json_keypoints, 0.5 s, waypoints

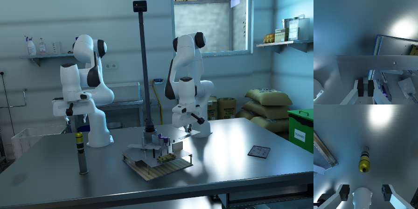R 470 -393 282, 1 0 -100, 0 -100 0, 58. L 436 189 171, 0 0 -100, 54 -84 0, 7. Camera 1630 -83 572, -98 9 -20, 10 99 -6
{"right": {"points": [469.1, -393.1, 402.5, 470.5, -353.7, 282.6, 470.2, -431.6, 282.4]}, "left": {"points": [436.1, 188.5, 291.0, 443.2, 177.8, 171.0, 428.7, 200.2, 171.1]}}

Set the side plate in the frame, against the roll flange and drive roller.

{"right": {"points": [469.0, -393.3, 402.5, 470.4, -353.9, 282.6, 470.1, -431.8, 282.4]}, "left": {"points": [429.0, 91.0, 286.9, 433.4, 81.7, 166.9, 424.9, 99.9, 166.9]}}
